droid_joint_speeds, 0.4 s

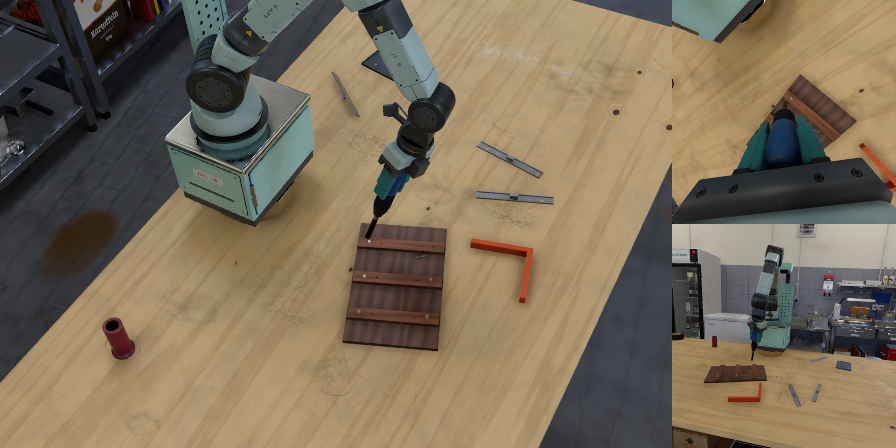R joints -23 35 -17 116 1 50 27, 358 1 197, -30 -19 -93, 30 91 -28, 36. Camera 917 -1001 1465, -37 53 -77, 86 51 -6

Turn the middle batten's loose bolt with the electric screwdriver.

[0.00, 0.00, 0.00, 0.00, 0.00, 0.00, 0.00, 1.00]
